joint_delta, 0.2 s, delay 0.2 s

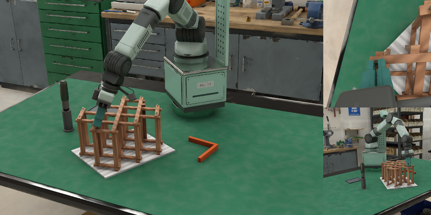R joints -57 53 -22 82 5 29 60, 508 368 189, 41 4 -91, -28 -94 -17, 6. Camera 739 1894 896, -27 -88 -40, -95 31 -3

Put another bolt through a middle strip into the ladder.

R500502500500500498500494
